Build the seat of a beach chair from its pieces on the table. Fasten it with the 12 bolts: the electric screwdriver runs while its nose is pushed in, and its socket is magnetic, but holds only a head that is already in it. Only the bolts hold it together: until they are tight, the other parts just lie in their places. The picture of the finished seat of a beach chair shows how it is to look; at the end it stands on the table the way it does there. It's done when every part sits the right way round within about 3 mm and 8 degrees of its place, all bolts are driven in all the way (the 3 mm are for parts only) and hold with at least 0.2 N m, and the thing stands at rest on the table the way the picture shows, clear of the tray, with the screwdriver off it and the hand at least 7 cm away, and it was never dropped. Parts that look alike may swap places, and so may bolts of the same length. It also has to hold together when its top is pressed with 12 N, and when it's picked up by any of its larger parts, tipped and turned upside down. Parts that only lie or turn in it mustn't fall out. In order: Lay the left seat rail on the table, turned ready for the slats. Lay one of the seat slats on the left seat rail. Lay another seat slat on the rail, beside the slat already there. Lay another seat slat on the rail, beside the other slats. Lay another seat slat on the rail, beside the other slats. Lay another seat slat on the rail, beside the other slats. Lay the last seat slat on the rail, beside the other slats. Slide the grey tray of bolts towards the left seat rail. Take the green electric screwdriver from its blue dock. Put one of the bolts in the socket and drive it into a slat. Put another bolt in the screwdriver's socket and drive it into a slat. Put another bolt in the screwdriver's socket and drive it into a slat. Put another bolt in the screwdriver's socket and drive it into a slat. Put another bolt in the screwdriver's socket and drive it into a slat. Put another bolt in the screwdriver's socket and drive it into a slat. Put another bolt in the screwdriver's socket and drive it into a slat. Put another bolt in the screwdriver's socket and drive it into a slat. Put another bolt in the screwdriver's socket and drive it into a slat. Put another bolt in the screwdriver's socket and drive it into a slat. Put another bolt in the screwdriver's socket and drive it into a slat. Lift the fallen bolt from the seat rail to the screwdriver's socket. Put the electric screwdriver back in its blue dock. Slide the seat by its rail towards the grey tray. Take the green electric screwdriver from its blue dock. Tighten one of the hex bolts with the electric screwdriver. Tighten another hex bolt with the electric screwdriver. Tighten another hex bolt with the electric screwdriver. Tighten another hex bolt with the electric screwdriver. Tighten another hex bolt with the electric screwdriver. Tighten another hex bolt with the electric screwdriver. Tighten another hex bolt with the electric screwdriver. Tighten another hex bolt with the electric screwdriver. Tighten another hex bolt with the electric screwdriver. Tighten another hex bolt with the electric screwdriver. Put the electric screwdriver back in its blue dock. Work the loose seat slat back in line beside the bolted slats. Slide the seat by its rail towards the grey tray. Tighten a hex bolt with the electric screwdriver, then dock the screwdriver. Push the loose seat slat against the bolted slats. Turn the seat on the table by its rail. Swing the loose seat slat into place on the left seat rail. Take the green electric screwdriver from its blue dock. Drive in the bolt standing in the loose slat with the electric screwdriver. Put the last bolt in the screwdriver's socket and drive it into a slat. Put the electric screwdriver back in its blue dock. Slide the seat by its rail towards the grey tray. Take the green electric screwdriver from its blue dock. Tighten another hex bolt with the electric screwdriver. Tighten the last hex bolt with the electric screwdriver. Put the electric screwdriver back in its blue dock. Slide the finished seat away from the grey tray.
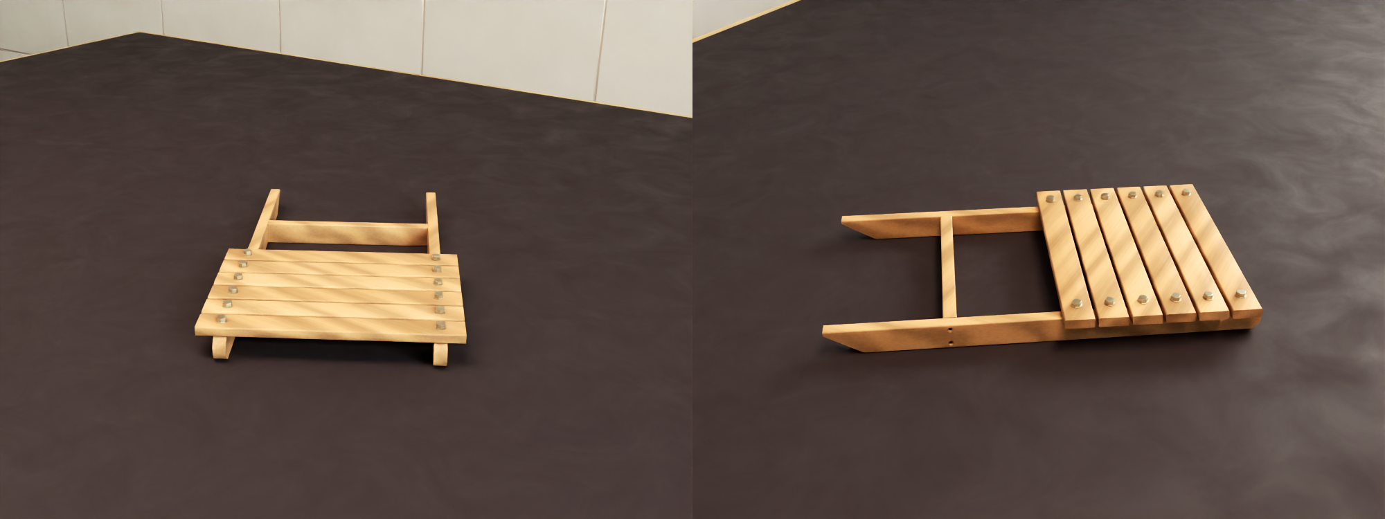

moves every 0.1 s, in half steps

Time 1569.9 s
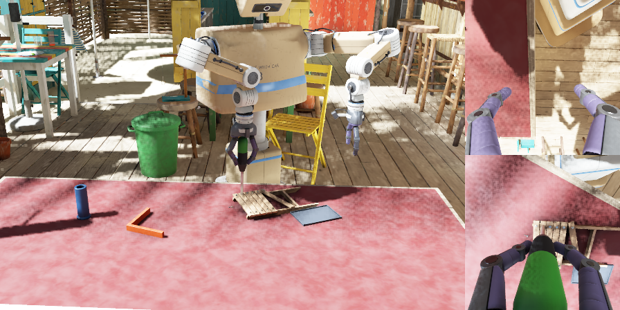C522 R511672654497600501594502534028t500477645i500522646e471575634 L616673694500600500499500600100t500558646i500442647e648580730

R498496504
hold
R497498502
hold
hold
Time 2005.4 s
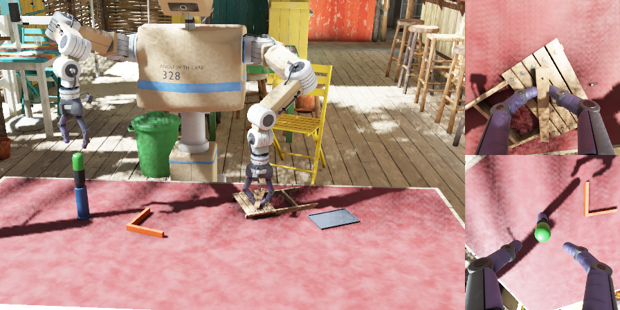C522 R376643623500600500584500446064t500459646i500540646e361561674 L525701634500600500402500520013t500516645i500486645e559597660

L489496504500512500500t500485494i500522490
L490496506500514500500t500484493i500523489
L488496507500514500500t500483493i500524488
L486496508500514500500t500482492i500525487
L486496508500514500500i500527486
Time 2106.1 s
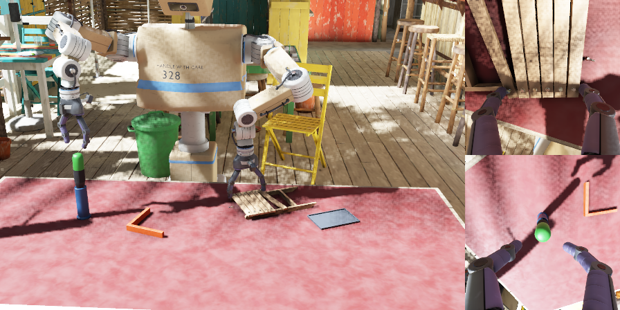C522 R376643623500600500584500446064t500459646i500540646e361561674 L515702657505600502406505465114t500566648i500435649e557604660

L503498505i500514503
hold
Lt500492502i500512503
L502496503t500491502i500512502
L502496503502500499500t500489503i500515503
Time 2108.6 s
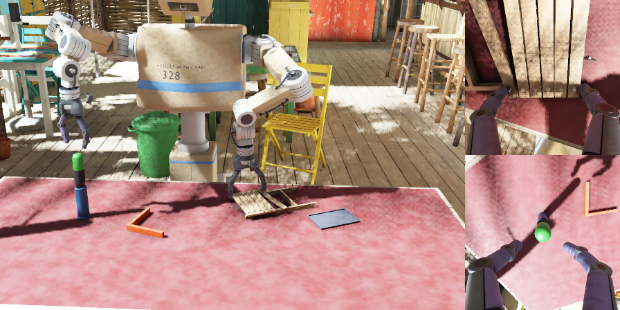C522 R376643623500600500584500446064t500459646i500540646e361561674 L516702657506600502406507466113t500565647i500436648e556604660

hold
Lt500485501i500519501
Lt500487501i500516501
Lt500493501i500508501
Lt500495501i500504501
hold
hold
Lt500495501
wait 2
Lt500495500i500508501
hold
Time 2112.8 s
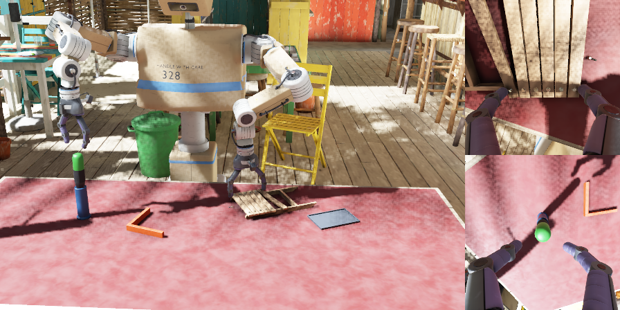C522 R376643623500600500584500446064t500459646i500540646e361561674 L516702657506600502406507465111t500564645i500437647e556604660

hold
hold
hold
hold
hold
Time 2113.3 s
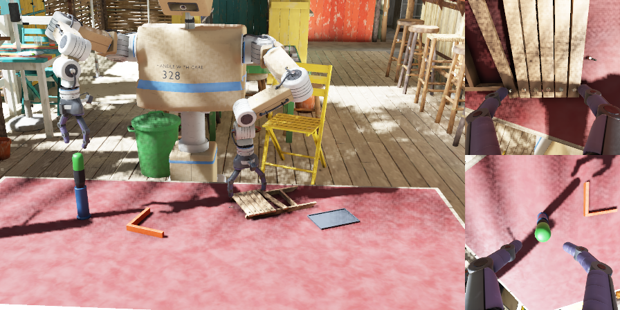C522 R376643623500600500584500446064t500459646i500540646e361561674 L516702657506600502406507465111t500564645i500437647e556604660

hold
hold
hold
hold
Lt500499501
hold
hold
hold
Lt500499500
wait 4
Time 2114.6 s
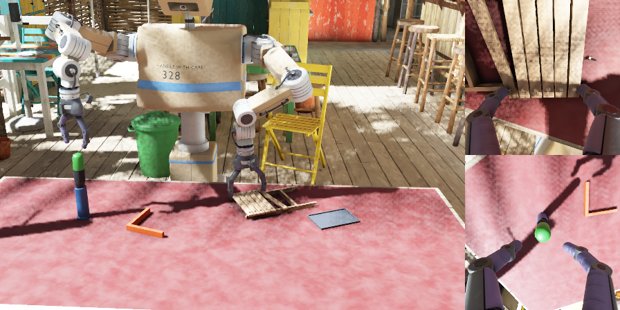C522 R376643623500600500584500446064t500459646i500540646e361561674 L516702657506600502406507465110t500563646i500437647e556604660

hold
hold
hold
hold
hold
hold
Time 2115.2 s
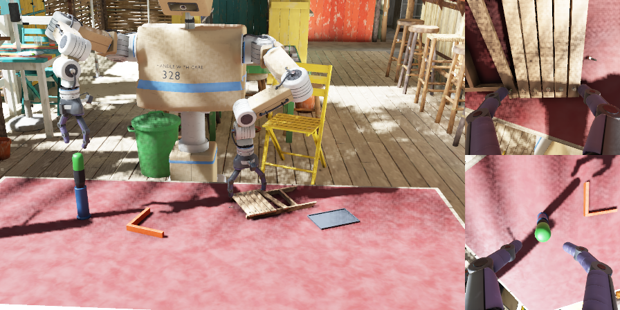C522 R376643623500600500584500446064t500459646i500540646e361561674 L516702657506600502406507465110t500563646i500437647e556604660

hold
hold
hold
hold
hold
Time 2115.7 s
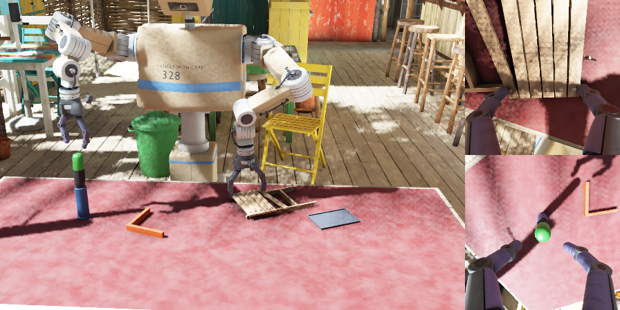C522 R376643623500600500584500446064t500459646i500540646e361561674 L516702657506600502406507465110t500563646i500437647e556604660

hold
hold
hold
hold
hold
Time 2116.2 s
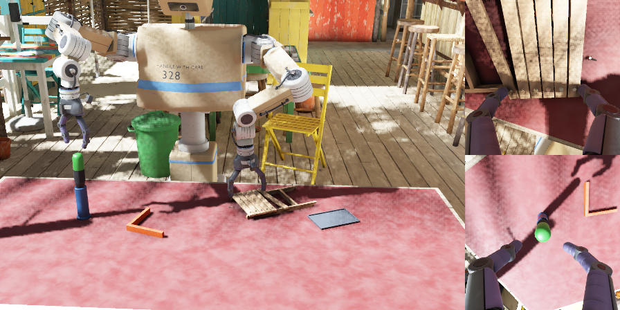C522 R376643623500600500584500446064t500459646i500540646e361561674 L516702657506600502406507465110t500564646i500437647e556604660

hold
hold
hold
hold
hold
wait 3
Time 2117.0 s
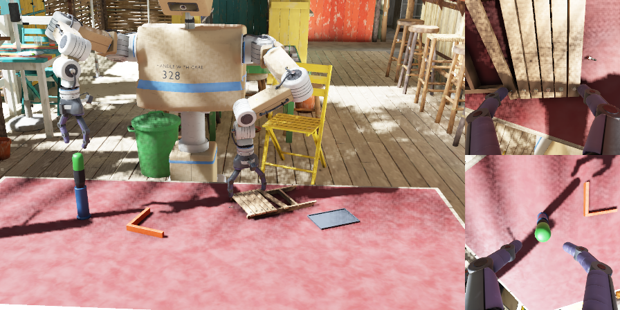C522 R376643623500600500584500446064t500459646i500540646e361561674 L516702657506600502406507465110t500563646i500437647e556604660

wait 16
Lt500499500
hold
hold
hold
hold
hold
hold
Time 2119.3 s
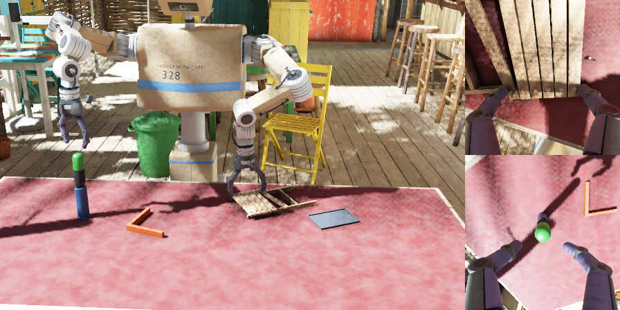C522 R376643623500600500584500446064t500459646i500540646e361561674 L516702657506600502406507465110t500563646i500437647e556604660

hold
hold
hold
hold
hold
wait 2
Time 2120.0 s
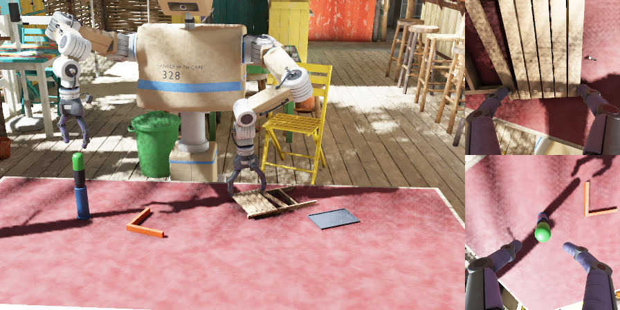C522 R376643623500600500584500446064t500459646i500540646e361561674 L516702657506600502406507465110t500563646i500437647e556604660

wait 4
Lt500500501
hold
hold
hold
Lt500499500
hold
hold
hold
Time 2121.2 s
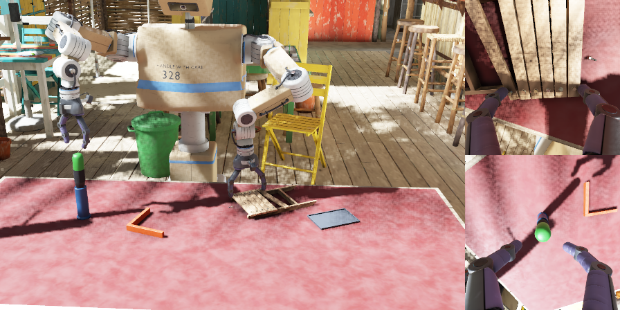C522 R376643623500600500584500446064t500459646i500540646e361561674 L516702657506600502406507465110t500564646i500437647e556604660

Lt500499500
hold
hold
hold
Lt500499500
Lt500499499
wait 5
Lt500500501
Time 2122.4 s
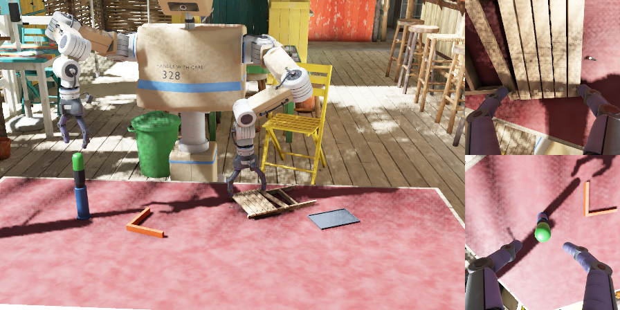C522 R376643623500600500584500446064t500459646i500540646e361561674 L516702657506600502406507465110t500563645i500437647e556604660

hold
hold
hold
hold
hold
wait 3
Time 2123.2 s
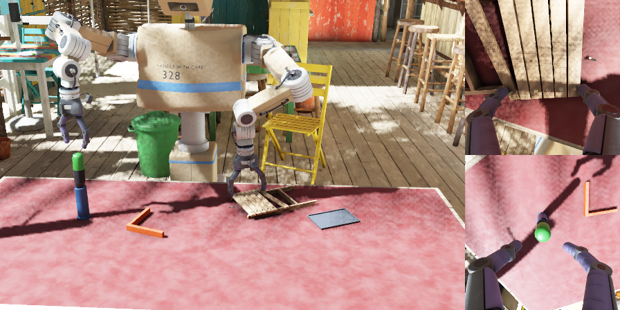C522 R376643623500600500584500446064t500459646i500540646e361561674 L516702657506600502406507465110t500563646i500437647e556604660

hold
hold
hold
hold
hold
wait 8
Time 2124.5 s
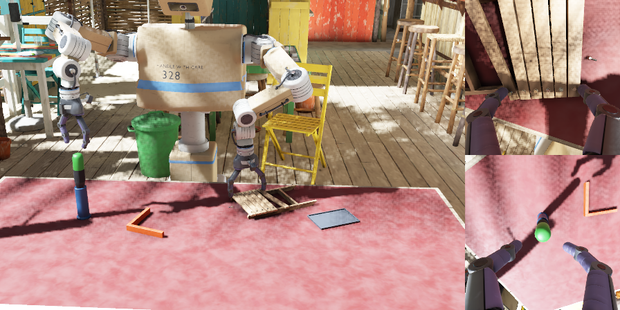C522 R376643623500600500584500446064t500459646i500540646e361561674 L516702657506600502406507465110t500564646i500437647e556604660

hold
hold
hold
hold
hold
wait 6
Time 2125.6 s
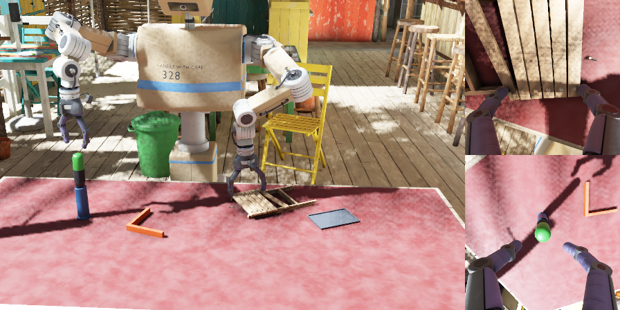C522 R376643623500600500584500446064t500459646i500540646e361561674 L516702657506600502406507465110t500564646i500437647e556604660

hold
hold
hold
hold
hold
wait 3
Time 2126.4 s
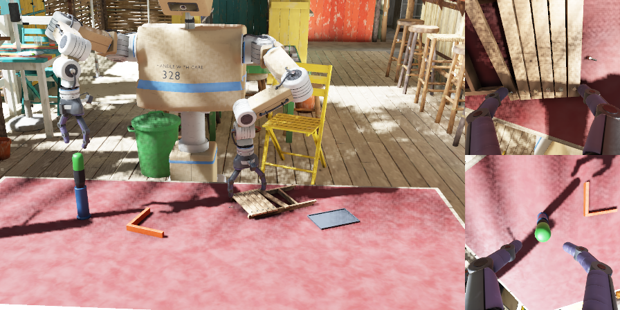C522 R376643623500600500584500446064t500459646i500540646e361561674 L516702657506600502406507465110t500564646i500437647e556604660

hold
hold
hold
Lt500507500i500493500
L500498500
hold
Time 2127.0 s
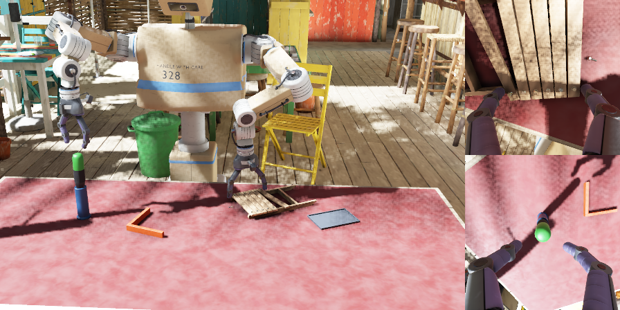C522 R376643623500600500584500446064t500459646i500540646e361561674 L516702657506600502406507465123t500570646i500431647e556604660

hold
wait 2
L501496502500498500500t500502500i500498500
L501498502500492500500
L502500503500488500500
L500502504498492501500
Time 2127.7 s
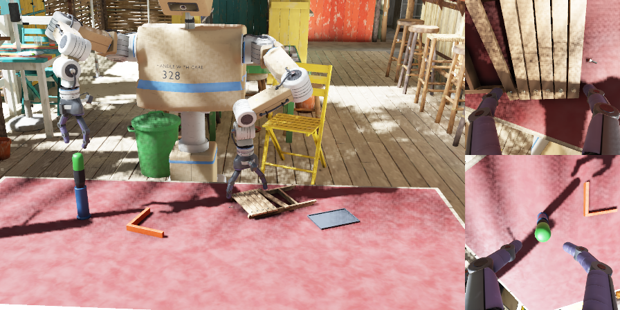C522 R376643623500600500584500446064t500459646i500540646e361561674 L516702657506600503408507461126t500573646i500428647e556604660

L500502504
L500502504499500503500
hold
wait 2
L501498502
hold
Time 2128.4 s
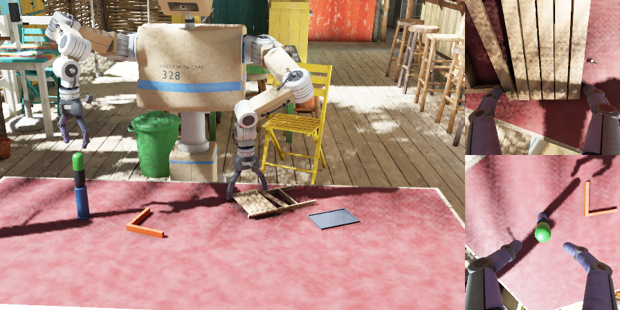C522 R376643623500600500584500446064t500459646i500540646e361561674 L516703657505600502409505460126t500573646i500428647e557605661

hold
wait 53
L499496503500496500500t500498500i500502500
Lt500495501i500506502
Lt500488503i500516504
L500496504t500480504i500529505
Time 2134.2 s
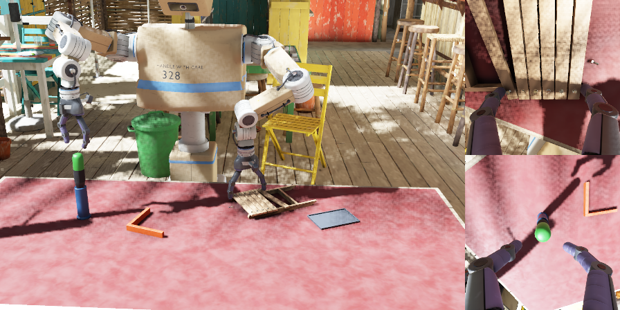C522 R376643623500600500584500446064t500459646i500540646e361561674 L516703657505600502409506458117t500566648i500433648e557605661

Lt500482503i500528504
hold
Li500525503
Lt500484501i500527502
hold
Lt500481502i500530502
Lt500477502i500533501
Lt500476502i500534501
Lt500474501i500535500
